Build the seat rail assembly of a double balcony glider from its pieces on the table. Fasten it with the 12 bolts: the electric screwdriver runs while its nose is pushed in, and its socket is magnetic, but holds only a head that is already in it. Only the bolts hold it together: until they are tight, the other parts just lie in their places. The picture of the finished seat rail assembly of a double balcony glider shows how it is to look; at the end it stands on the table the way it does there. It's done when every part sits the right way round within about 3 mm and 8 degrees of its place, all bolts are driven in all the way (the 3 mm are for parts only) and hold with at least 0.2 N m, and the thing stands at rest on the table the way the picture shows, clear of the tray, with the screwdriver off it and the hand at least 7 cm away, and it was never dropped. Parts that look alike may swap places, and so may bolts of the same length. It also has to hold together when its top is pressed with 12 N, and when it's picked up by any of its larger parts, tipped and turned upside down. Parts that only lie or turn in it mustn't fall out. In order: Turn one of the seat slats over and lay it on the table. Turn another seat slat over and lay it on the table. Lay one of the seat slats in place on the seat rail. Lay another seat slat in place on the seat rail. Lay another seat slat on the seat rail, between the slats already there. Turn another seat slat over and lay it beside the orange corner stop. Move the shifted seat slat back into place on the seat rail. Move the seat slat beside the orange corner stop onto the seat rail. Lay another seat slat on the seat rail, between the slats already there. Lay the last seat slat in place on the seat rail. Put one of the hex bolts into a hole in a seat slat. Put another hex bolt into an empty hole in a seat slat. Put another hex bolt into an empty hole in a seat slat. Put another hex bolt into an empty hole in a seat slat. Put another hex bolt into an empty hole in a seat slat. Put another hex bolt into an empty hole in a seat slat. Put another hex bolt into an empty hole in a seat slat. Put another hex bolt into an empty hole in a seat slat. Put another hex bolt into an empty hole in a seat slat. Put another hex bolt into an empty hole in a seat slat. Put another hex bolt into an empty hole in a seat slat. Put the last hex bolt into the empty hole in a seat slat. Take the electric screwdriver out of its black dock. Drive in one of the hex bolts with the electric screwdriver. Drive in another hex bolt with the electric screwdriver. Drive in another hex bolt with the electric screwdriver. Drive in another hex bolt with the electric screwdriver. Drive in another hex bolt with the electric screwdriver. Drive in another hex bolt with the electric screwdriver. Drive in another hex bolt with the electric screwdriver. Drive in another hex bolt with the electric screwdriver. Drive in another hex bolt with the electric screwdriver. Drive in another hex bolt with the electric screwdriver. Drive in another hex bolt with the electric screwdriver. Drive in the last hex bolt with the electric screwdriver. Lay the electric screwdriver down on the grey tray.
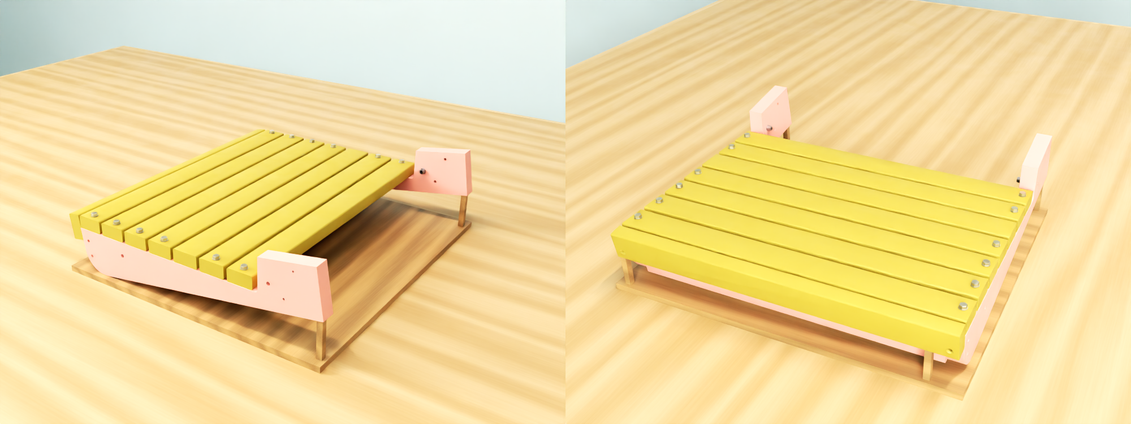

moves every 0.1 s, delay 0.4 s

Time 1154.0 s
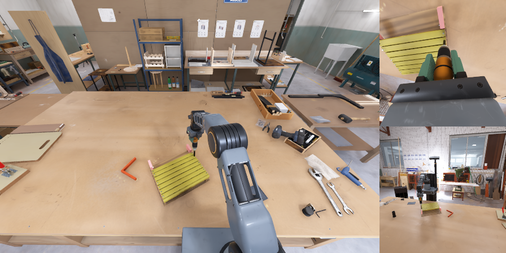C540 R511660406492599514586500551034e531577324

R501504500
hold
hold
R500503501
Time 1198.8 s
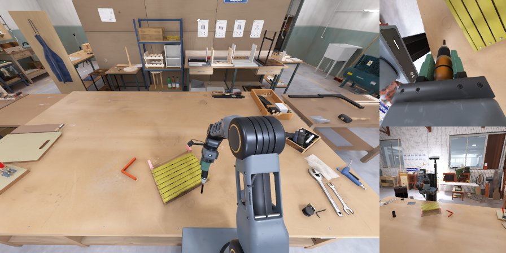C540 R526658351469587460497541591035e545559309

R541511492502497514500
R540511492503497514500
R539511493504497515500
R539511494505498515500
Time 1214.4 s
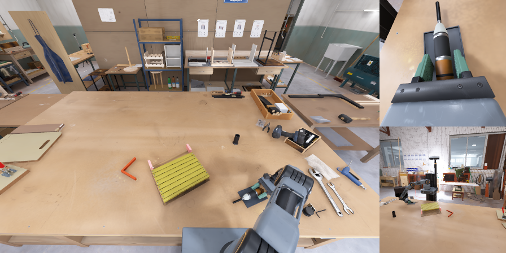C540 R602711343420552472467500594048e600625315

R503486501
R505481502
R506474502
R508469502
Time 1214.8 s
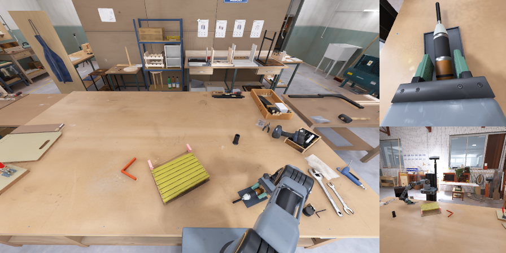C540 R602710343420552472467500594046e600623315

R509465503
R509466503
R507474502
R504485501
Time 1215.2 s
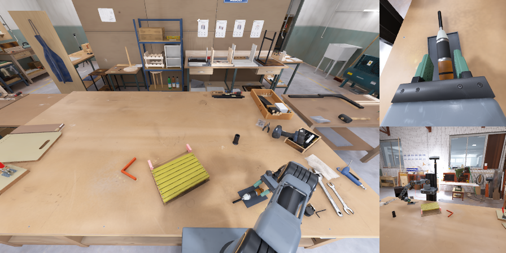C540 R604701343420553472467500594046e601615314

R502494501
R500499500
hold
R500500500
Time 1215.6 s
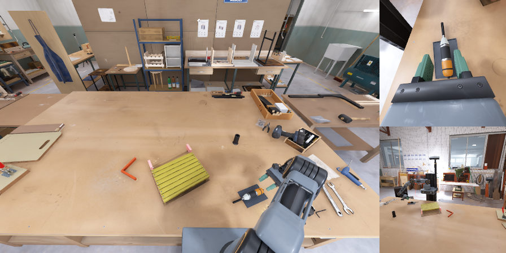C540 R607689344420553472467500594046e601608313

hold
hold
hold
hold
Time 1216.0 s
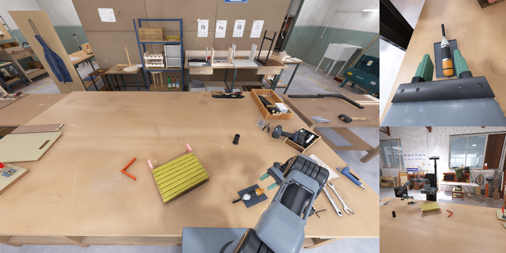C540 R608687344420552472467500594046e601608313

hold
hold
hold
hold
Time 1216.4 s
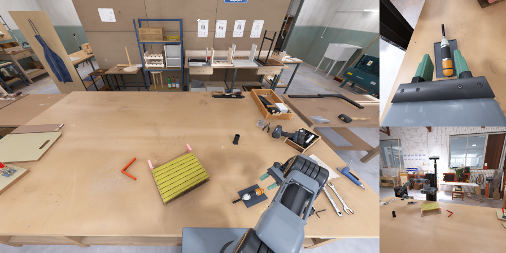C540 R608687344420552472467500594046e601608313

hold
hold
hold
hold
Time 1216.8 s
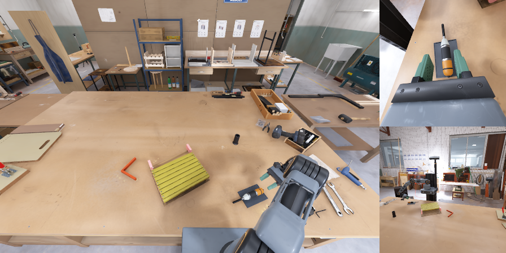C540 R608687344420552472467500594046e601608313

done
